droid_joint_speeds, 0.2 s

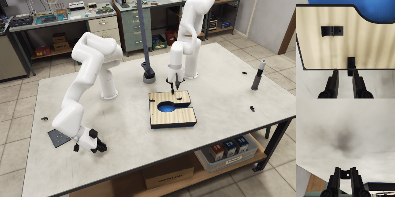R joints 11 38 -44 106 59 73 37, 562 -458 61, 9 52 -85, -99 16 0, 19. L joints 42 -19 7 160 4 38 29, 266 99 98, 1 -2 -100, -28 -96 1, 24. Camera 1276 -384 923, -74 21 -64, 32 95 -6

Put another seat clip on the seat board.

[0.90, -0.74, -0.38, 0.74, -0.72, -0.57, 0.15, 0.90, -0.31, -0.18, -0.37, 0.06, -0.15, 0.15, -0.48, 0.62]
